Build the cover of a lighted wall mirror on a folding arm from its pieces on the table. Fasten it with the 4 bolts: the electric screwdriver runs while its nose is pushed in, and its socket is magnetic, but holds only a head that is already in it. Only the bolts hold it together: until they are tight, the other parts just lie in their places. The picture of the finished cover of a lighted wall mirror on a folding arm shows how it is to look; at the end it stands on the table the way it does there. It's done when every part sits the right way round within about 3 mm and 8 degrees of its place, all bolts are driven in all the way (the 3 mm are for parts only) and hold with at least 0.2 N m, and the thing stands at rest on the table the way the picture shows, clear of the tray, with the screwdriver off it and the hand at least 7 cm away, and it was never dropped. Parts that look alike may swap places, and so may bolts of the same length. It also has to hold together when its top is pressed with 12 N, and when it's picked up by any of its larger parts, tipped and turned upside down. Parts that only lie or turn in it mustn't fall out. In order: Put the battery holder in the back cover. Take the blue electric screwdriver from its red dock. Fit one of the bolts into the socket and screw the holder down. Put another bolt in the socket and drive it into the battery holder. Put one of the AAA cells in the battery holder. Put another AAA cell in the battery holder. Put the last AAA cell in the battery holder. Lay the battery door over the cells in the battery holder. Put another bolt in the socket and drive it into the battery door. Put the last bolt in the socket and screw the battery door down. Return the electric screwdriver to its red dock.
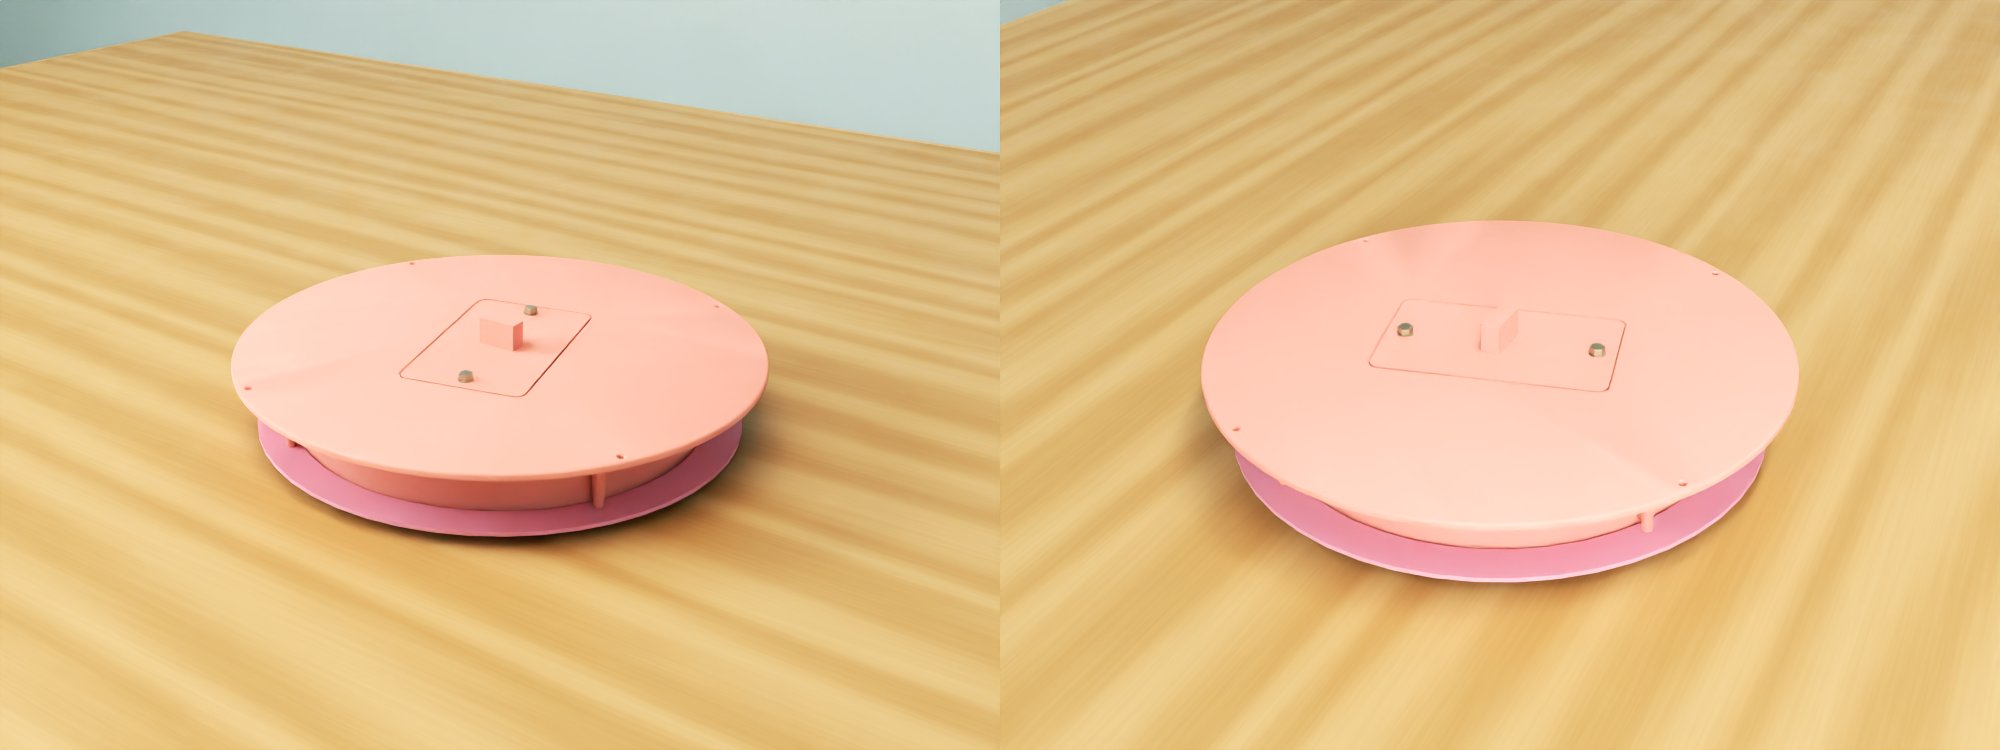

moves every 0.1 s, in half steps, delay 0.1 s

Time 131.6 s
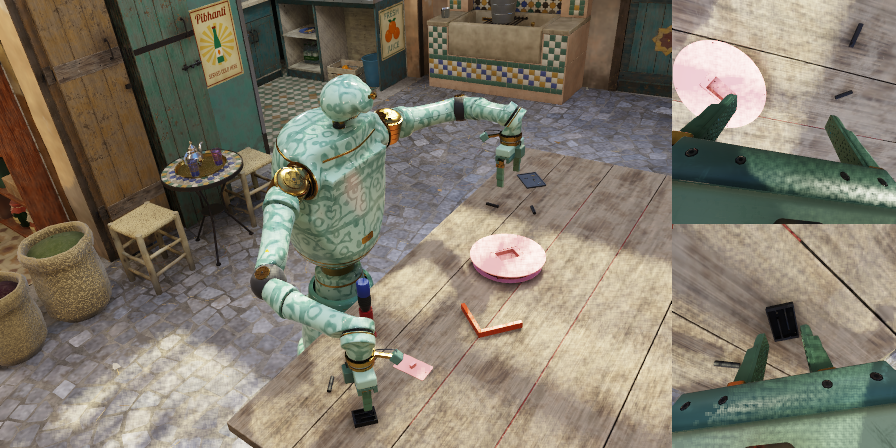C532 R486779484500600499519499402041e431719533 L617739670499600500564501577110e589700736

hold
R498504500
R500512500
R504518497
R504522497502500500500
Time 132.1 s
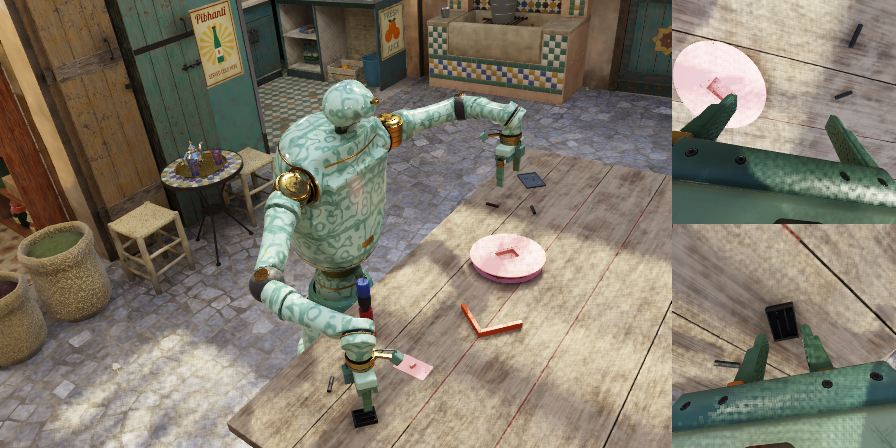C532 R486779484500600500519500402041e431720532 L617739671499600500564501577110e590699736

R502524498
R500524498
R498518498
R500510498
hold
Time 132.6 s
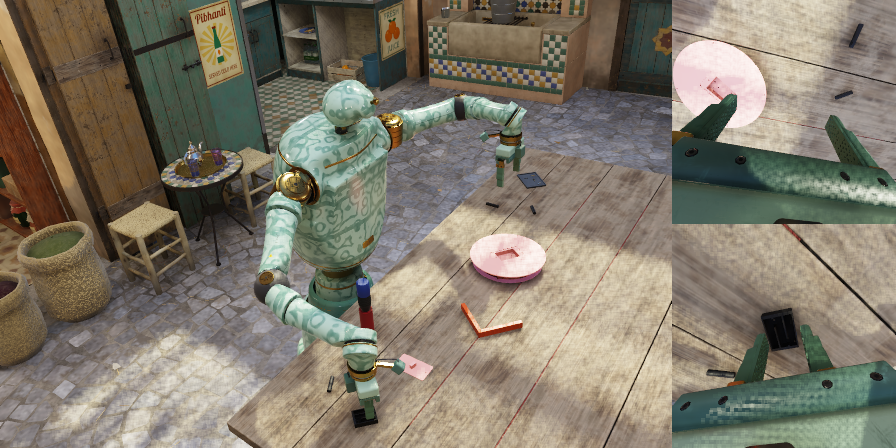C532 R486785483500600501519501402041e433723532 L617739670499600500564501577110e590699736

hold
hold
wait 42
R498500502500502500477
R495502503
R491506504
